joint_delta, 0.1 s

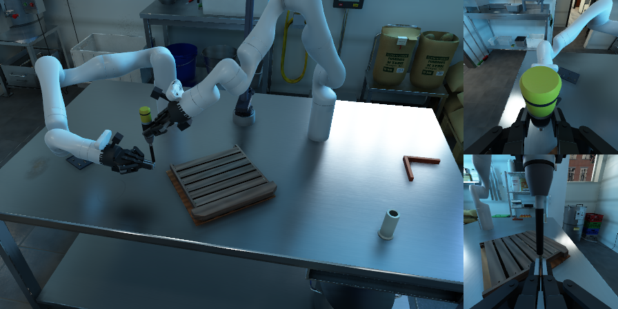R joints -58 89 -66 89 -6 59 113, 521 -243 127, 0 99 -16, 100 0 0, 2. L joints 34 37 1 84 -69 43 -80, 519 -206 273, 7 -80 -59, -100 -9 0, 31. Camera 1415 218 914, -78 -15 -61, -19 98 0

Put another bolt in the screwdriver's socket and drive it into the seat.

R500500500500500500500498 L498503498501496499506469
